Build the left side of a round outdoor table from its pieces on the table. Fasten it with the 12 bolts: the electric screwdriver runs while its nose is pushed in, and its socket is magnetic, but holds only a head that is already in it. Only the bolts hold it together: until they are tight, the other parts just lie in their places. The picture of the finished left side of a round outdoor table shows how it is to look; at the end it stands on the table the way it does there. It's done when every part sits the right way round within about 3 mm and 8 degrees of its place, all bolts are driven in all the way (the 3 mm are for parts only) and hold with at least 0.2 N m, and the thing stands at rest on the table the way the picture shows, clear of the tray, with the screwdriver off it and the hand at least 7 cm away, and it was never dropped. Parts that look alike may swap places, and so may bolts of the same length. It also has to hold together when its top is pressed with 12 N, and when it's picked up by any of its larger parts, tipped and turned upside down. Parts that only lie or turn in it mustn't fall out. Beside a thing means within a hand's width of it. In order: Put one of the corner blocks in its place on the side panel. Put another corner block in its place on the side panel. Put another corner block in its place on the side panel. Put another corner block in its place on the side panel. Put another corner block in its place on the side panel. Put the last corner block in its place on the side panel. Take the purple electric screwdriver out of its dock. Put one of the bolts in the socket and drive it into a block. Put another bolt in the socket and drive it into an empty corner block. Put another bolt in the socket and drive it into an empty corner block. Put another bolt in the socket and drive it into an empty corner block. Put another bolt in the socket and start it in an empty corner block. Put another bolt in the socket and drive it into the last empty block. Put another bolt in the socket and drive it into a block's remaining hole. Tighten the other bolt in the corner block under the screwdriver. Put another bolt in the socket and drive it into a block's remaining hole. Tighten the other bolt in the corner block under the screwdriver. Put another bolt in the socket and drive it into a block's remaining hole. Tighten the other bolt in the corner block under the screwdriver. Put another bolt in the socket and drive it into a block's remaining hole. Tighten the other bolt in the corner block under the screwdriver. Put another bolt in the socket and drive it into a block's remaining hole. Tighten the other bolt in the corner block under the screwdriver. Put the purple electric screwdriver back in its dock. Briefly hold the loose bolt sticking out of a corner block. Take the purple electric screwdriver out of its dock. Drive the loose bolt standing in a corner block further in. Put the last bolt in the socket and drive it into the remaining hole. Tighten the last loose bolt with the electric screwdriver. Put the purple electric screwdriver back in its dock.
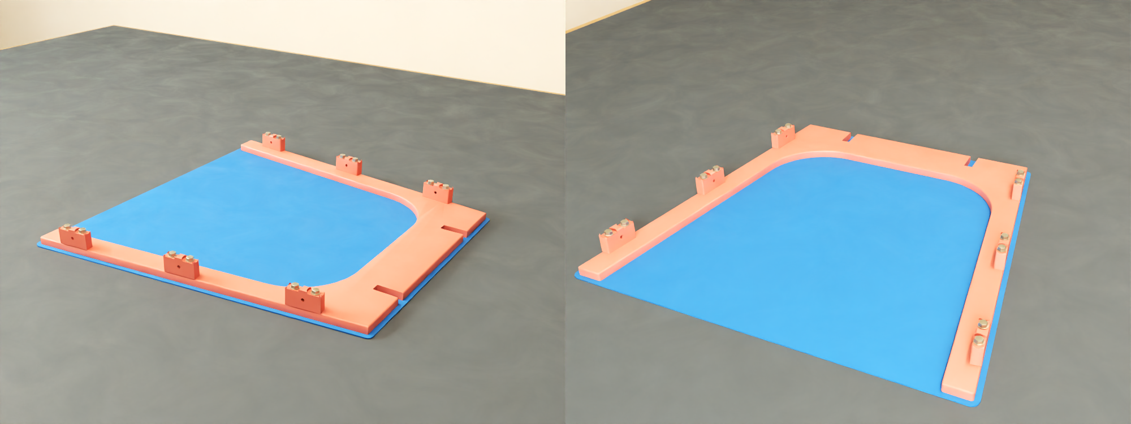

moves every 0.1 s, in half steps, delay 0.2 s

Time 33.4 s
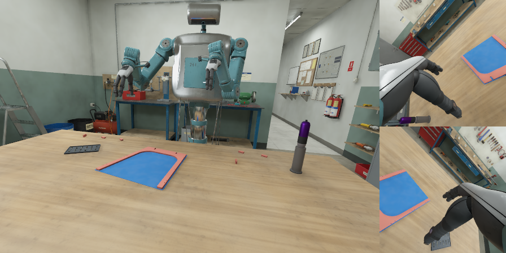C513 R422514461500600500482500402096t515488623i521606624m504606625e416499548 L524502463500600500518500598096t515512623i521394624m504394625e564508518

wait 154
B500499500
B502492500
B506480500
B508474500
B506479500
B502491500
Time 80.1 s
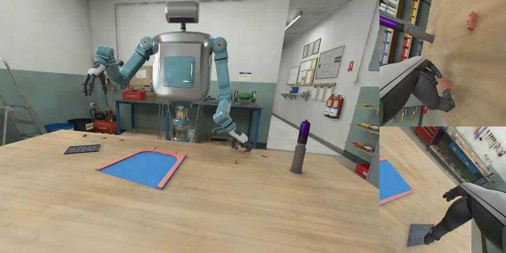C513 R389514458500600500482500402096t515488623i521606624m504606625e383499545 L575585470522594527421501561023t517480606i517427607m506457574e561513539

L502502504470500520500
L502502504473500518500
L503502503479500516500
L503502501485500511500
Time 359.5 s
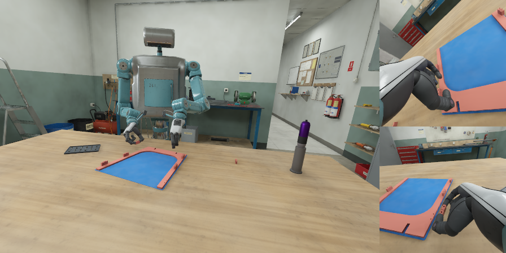C513 R435580464560571464450498413014t518527607i518566608m507545563e378549565 L484574444498600498499501600021t517479606i517428608m506456574e520533533

R523514488503502501500e501498469
R525516487e502498466
R523516488503500501500e501496469
R516514493e500496476
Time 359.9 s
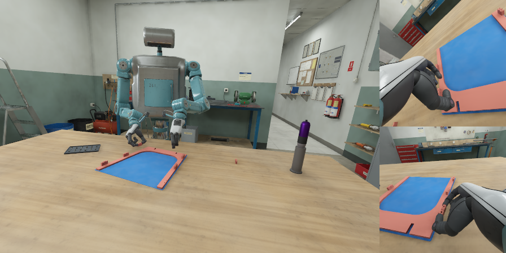C513 R439582461560572464449499414014t518527607i518566608m507545563e378548558 L484574444498600499499501600021t517479606i517428608m506456574e520533533

R509512496
R504510498e495498489
hold
R498502501
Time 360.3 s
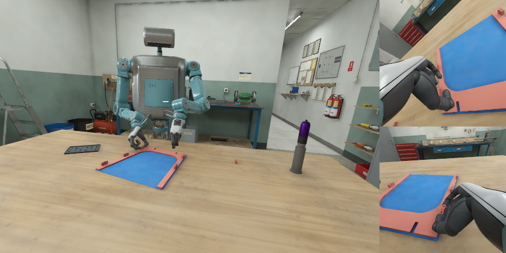C513 R442585460560572465450499414014t518527607i518566608m507545563e378548555 L484574444498600498499501600021t517479606i517428608m506456574e520533533

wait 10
Rt500505497
hold
hold
hold
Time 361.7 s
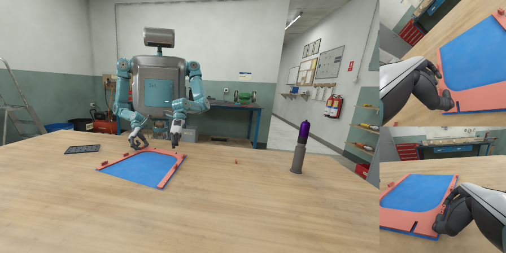C513 R442585460560572465450499414013t518527606i517566608m507545563e378547554 L484574444498600498499501600021t517479606i517428608m506456574e520533533

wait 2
R500502500t499504498e492498492
R500502500498500501500
R500502500e489498490
R501504502
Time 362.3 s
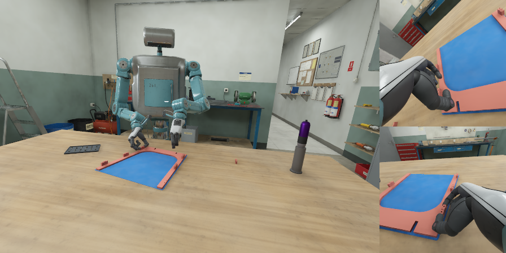C513 R442585460559572464450499414013t517527606i517566608m507545563e377547554 L484574444498600498499501600021t517479606i517428608m506456574e520533533

R500504500498498501500t500504498
R500500500500500500500
hold
hold
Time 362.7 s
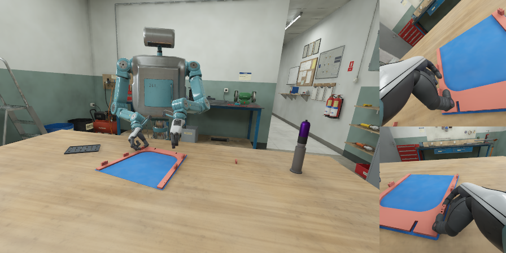C513 R442586460559572464450498413013t518527606i517566608m507545563e376547553 L484574444498600498499501600021t517479606i517428608m506456574e520533533

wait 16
Rt500502499i500497499
R498500501500498500500t500499500i500500501
Ri500501500
R500500500t500498500i500502500
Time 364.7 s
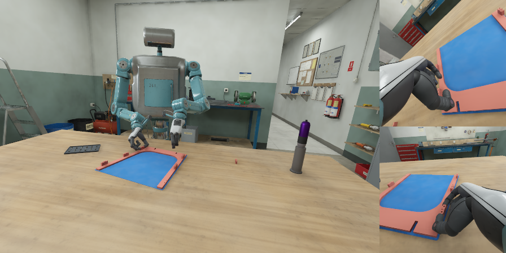C513 R442586460559572464450498414014t518527606i517566608m507545563e376547553 L484574444498600498499501600021t517479606i517428608m506456574e520533533

Rt500497500i500502499
Rt500496500i500503500
Rt499496500i499503500
Rt499498500i499503500m500499505
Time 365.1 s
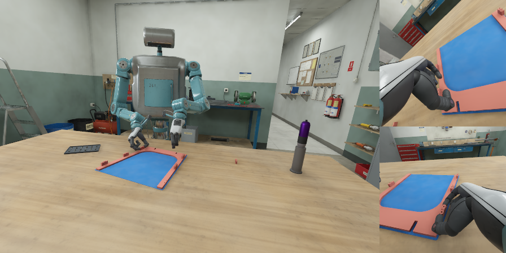C513 R442586460560572464450498413018t518524607i517569608m507545563e375547553 L484574444498600498499501600021t517479606i517428608m506456574e520533533

Rm500499506
Rm500500506
Rm500500506
Rm500500506
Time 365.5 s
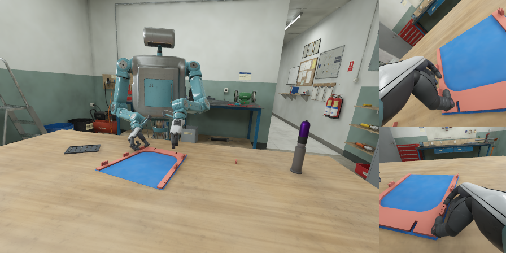C513 R442586460560572464450498413021t517521606i517572608m507544567e375547553 L484574444498600498499501600021t517479606i517428608m506456574e520533533

hold
hold
hold
hold
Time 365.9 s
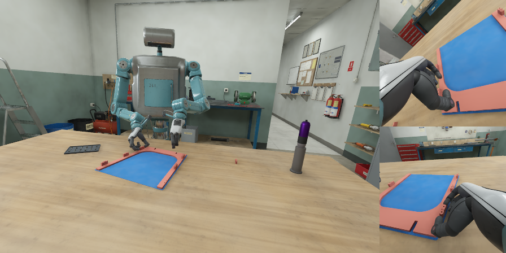C513 R442586460560572464450498413022t517521607i517572608m507544574e375547553 L484574444498600498499501600021t517479606i517428608m506456574e520533533

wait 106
R500498500 L503498501
R500492500 L512490501
R498482501 L525480507
R495464502500502500500 L546470515
R492454506 L562464521
R492456506 L568464520
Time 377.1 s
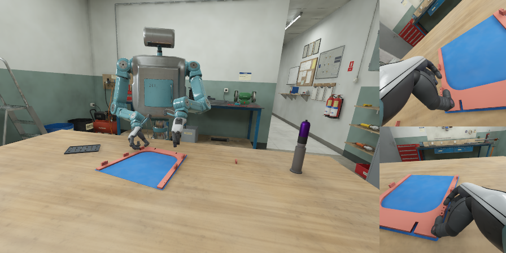C513 R441583460560572464450498413022t517521607i517572608m507544574e374547553 L488571445498600498499502600021t517479606i517428608m506456574e525533534

R493466503 L565468517
R496482502 L547474512
L529484507
hold
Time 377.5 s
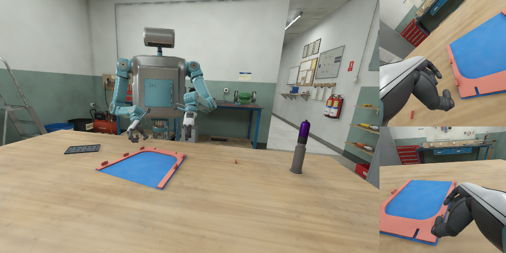C513 R440574462559572464450498414022t517521607i517572608m507544574e372547553 L502564449498600498499502600021t517479606i517428608m506456574e534531538

hold
L500500500
hold
hold
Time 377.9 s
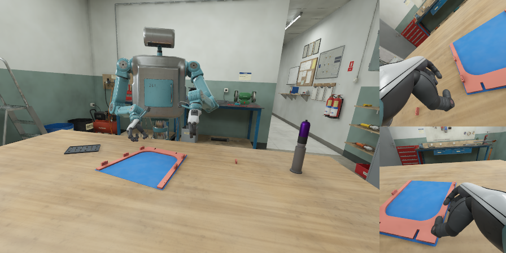C513 R440574462559572464450498414022t517521607i517572608m507544574e372547553 L504562449498600498499501600021t517479606i517428608m506456574e536531539

hold
B500501500
B502506502
R500500500 B506513505
B509521507
B512529510
B514536512
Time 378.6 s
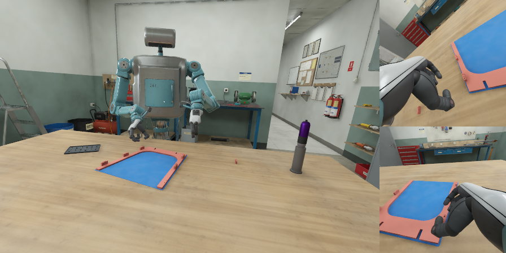C513 R445574460560572465451498413022t517521607i517572608m507544574e378547550 L509562449498600498498502600021t517479606i517428608m506456574e542531538

B516541514
B518547516
B521552518
B522556519
